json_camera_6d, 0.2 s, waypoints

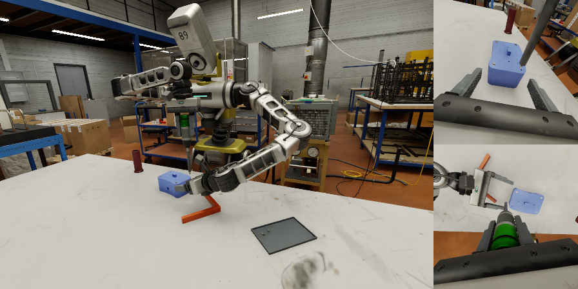R -110 -43 726, 5 96 26, -98 -1 21, 35. L -107 146 761, -66 19 73, 69 -23 68, 90. Base. Camera 406, -5 -96 -28
{"right": {"position": [-0.110, -0.043, 0.726], "rotation": [-0.200, 0.268, -0.942, -0.979, -0.009, 0.205], "gripper": 0.035}, "left": {"position": [-0.107, 0.146, 0.761], "rotation": [-0.295, -0.955, -0.022, 0.692, -0.230, 0.684], "gripper": 0.090}, "base": [0.000, 0.000, 0.000]}

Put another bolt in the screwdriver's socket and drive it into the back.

{"right": {"position": [-0.119, -0.043, 0.752], "rotation": [-0.377, 0.261, -0.889, -0.925, -0.061, 0.374], "gripper": 0.024}, "left": {"position": [-0.126, 0.151, 0.783], "rotation": [-0.305, -0.952, -0.008, 0.696, -0.229, 0.680], "gripper": 0.090}, "base": [-0.001, 0.000, 0.000]}
